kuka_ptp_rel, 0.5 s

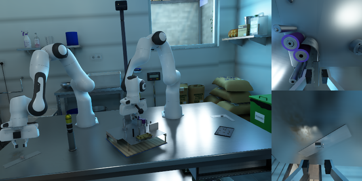R joints -52 25 18 136 23 9 115, 503 -668 74, 29 2 -96, -9 100 -1, 32. L joints -60 -15 118 149 30 26 -124, 322 11 114, 1 -1 -100, 42 -91 2, 20. Camera 1630 -83 572, -98 9 -20, 10 99 -6

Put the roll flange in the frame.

R: PTP_REL {A1 2.25, A2 2.84, A3 -1.19, A4 -1.03, A5 3.41, A6 -1.99, A7 -2.77}
L: PTP_REL {A1 5.20, A2 2.53, A3 -6.34, A4 0.35, A5 -5.20, A6 1.23, A7 3.56}
